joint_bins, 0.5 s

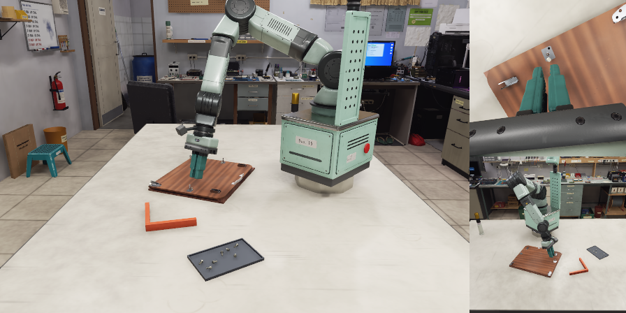R joints -22 59 38 117 -90 17 -151, 235 365 62, -6 29 -95, 98 18 0, 10. Camera -596 1012 487, 67 -66 -33, -70 -72 1

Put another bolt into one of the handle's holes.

126 130 134 125 155 139 132 24
